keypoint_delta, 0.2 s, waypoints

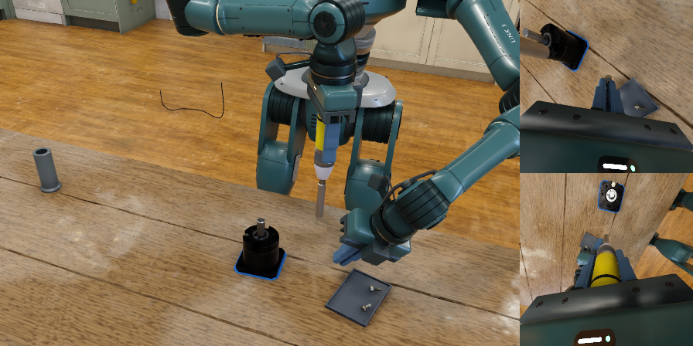R 111 404 695, 1 100 0, -14 0 99, 34. L 155 616 667, -44 83 34, 89 45 5, 4. Base. Camera 676, 1 55 84, 100 -1 0

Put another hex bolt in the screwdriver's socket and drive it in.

R500499500498500512502500489 L504504497477482516486485510 B500500500
